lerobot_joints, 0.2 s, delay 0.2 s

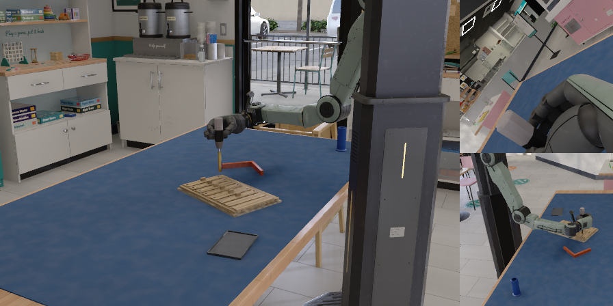R joints -43 15 71 79 -85 -1, 241 503 187, -96 23 -14, 25 96 -14, 22, tips 15 36 148, 30 76 150, 9 79 150, -14 52 67. Torso joints 705. Base. Camera -1552 682 637, 95 -12 -28, -12 -99 -1
{"j1.pos": -43.0, "j2.pos": 15.2, "j3.pos": 70.9, "j4.pos": 79.2, "j5.pos": -84.9, "j6.pos": -1.1, "grip.pos": 19, "thumb_x.pos": 15.1, "thumb_y.pos": 36.2, "thumb_z.pos": 147.7, "index_x.pos": 30.2, "index_y.pos": 75.9, "index_z.pos": 149.7, "middle_x.pos": 8.8, "middle_y.pos": 78.9, "middle_z.pos": 149.8, "ring_x.pos": -14.2, "ring_y.pos": 51.5, "ring_z.pos": 67.0, "t1.pos": 705.5, "forward.pos": 0.0, "left.pos": 0.0, "turn_left.pos": 0.0}

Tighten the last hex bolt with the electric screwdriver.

{"j1.pos": -43.0, "j2.pos": 15.8, "j3.pos": 70.0, "j4.pos": 79.2, "j5.pos": -83.9, "j6.pos": -4.4, "grip.pos": 7, "thumb_x.pos": 21.8, "thumb_y.pos": 74.0, "thumb_z.pos": 131.9, "index_x.pos": 27.9, "index_y.pos": 56.0, "index_z.pos": 142.7, "middle_x.pos": 6.7, "middle_y.pos": 58.0, "middle_z.pos": 140.5, "ring_x.pos": -14.3, "ring_y.pos": 51.6, "ring_z.pos": 67.0, "t1.pos": 705.6, "forward.pos": -0.3, "left.pos": 0.0, "turn_left.pos": 0.0}
